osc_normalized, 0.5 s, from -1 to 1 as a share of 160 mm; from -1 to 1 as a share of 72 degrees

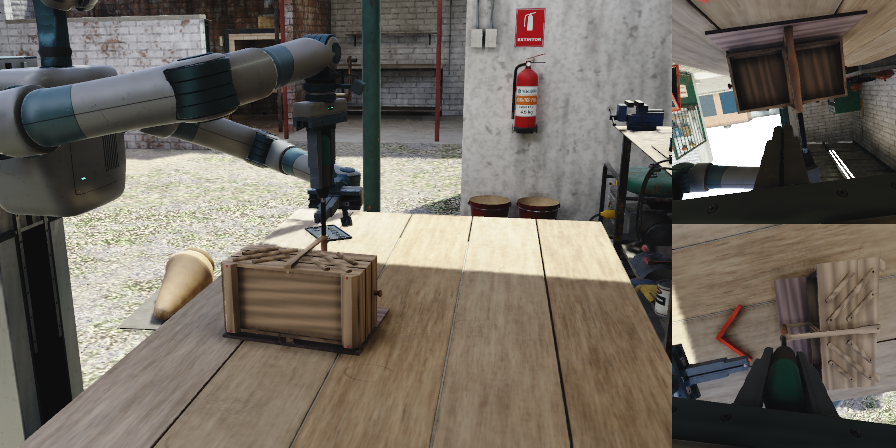R 607 60 1039, 0 0 -100, -34 -94 0, 32. L 576 155 937, -1 -100 -9, 100 -1 1, 2. Base. Camera 962 -1292 1329, -23 94 -26, 97 23 -2

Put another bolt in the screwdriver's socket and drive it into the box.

[0.000, 0.000, 0.000, 0.000, 0.000, 0.000, 0.65, -0.002, -0.032, 0.000, -0.003, 0.003, -0.001, 1.00, 0.000, 0.000, 0.000]
